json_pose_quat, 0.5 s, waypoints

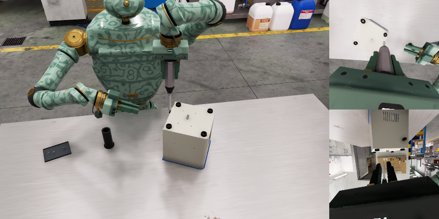R 504 34 1014, 9 94 -33, -99 3 -16, 16. L 523 164 1179, -1 0 -100, -9 -100 0, 33. Base. Camera 1255 89 1667, -75 6 -66, 8 100 0
{"right": {"position": [0.504, 0.034, 1.014], "rotation": [0.460, -0.600, 0.553, 0.351], "gripper": 0.016}, "left": {"position": [0.523, 0.164, 1.179], "rotation": [0.001, -0.999, 0.044, 0.003], "gripper": 0.033}, "base": [0.000, 0.000, 0.000]}

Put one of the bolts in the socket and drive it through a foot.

{"right": {"position": [0.501, -0.080, 0.967], "rotation": [0.364, -0.738, 0.525, 0.215], "gripper": 0.014}, "left": {"position": [0.532, 0.161, 1.137], "rotation": [0.000, -0.999, 0.044, 0.003], "gripper": 0.023}}
